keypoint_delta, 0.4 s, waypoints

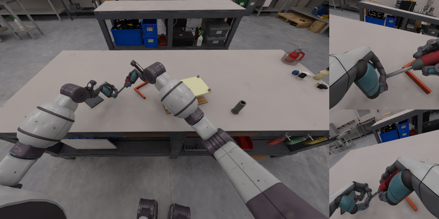R -230 463 546, -75 65 -8, -2 11 99, 23, tips 19 35 153, 34 78 155, 8 78 154. L -324 549 531, 62 76 17, 35 -7 -94, 0, tips 24 -50 133, 28 -65 135, 9 -54 85. Base. Head 8 54. Camera 599, 0 81 59, 100 0 0

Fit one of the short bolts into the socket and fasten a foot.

R500500500500502514500499485t504527492i497485495m500491497 L504501500t502497499i500502499m500500500 B500500500 E499500
